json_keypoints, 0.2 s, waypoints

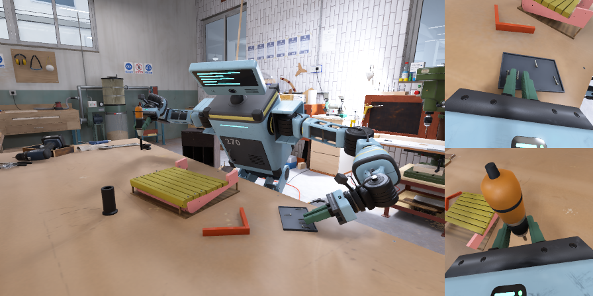R 513 -322 989, 75 34 -57, 42 -91 1, 35. L 535 510 784, 34 -79 -50, -92 -40 1, 13. Base. Camera 1240 719 1153, -78 -59 -22, -60 80 0
{"right": {"points": [423.3, -362.7, 1056.6, 502.1, -297.1, 988.5, 524.9, -346.7, 989.0]}, "left": {"points": [494.2, 605.4, 844.0, 520.3, 503.6, 783.9, 550.4, 516.8, 783.7]}, "base": [0.0, 0.0, 0.000]}

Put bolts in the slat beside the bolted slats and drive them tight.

{"right": {"points": [422.8, -362.7, 1057.3, 508.9, -312.8, 989.6, 517.2, -331.0, 989.8]}, "left": {"points": [494.1, 605.4, 840.1, 520.3, 503.6, 779.9, 550.4, 516.8, 779.7]}}
